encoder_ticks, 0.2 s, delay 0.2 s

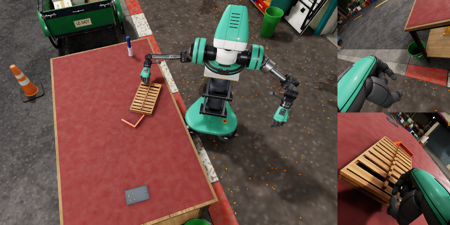R joints -26 15 78 103 83 -81 -58, 173 -605 27, 21 3 -98, 98 -3 21, 0, tips 17 35 106, 19 54 108, 6 43 71, -10 41 63, -21 40 57. L joints 54 61 -15 103 70 -89 7, 541 350 262, 0 -1 -100, -96 26 0, 14, tips 15 -26 124, 15 -67 126, 6 -43 75, -10 -40 66, -21 -39 59. Torso joints 202. Base. Camera 1466 -112 1579, -55 -13 -83, -21 98 -2
1747,2220,2940,3220,2998,1126,1383,0,17,35,106,19,54,108,6,43,71,-10,41,63,-21,40,57,2667,2747,1882,3225,2845,1038,2126,14,15,-26,124,15,-67,126,6,-43,75,-10,-40,66,-21,-39,59,202,0,0,2048

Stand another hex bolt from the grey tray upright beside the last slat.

1738,2243,2962,3227,3011,1108,1410,2,17,34,106,18,59,108,6,43,73,-10,41,65,-21,40,59,2667,2747,1882,3225,2845,1038,2126,14,15,-26,124,16,-67,125,6,-43,75,-10,-40,66,-21,-39,59,202,0,0,2048
